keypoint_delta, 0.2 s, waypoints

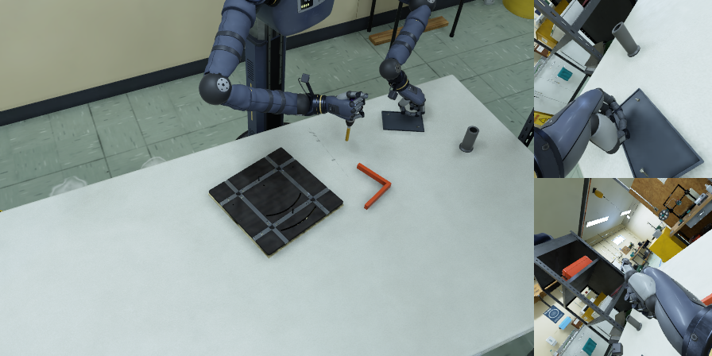R 319 1099 1262, 91 -13 40, 38 -18 -91, 0, tips 54 100 78, 22 34 62, 5 30 59, -12 27 53, -27 39 71. L 528 1355 1433, 2 100 4, -98 2 20, 0, tips 18 -40 106, 19 -53 108, 7 -44 68, -10 -42 60, -21 -40 54. Base. Camera 1369, 0 77 64, 100 0 0

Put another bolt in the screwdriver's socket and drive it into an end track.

R500499500500501500500501500t500500500i500501499m500502500r501501498l500501497 L495497493507499515505498510t500498499i500503498m500500500r500500500l500500500
